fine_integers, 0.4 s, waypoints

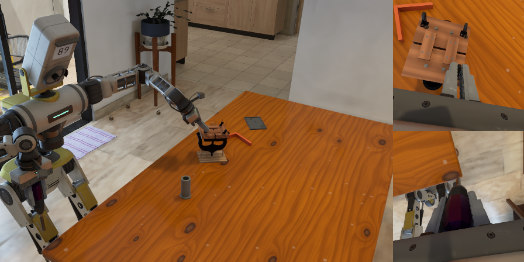R 303 -291 224, 1 0 -100, -5 -100 0, 32. L 473 483 179, 51 41 -76, 62 -78 0, 6. Base. Camera 1190 -887 993, -43 77 -47, 86 50 3
30292,-29135,22445,-31382,780,-165,3223,47264,48349,17891,-25890,-9064,-9649,597,0,0,0

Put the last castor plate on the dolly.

30260,-29115,22530,-31369,772,-135,2215,47301,48337,17555,-25920,-9039,-9638,0,-1,-1,-2
